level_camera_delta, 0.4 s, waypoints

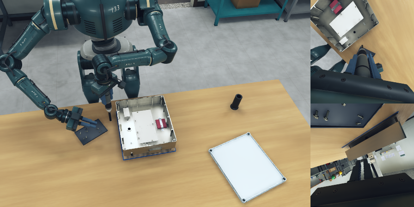R -256 1102 720, 94 34 -10, 17 -18 97, 9. L -173 916 735, 1 100 -2, -61 -1 -80, 30. Base. Camera 1978, 3 79 62, 100 -4 0

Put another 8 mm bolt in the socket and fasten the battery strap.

R484516499557512540501 L591505533501551500470 B500500500
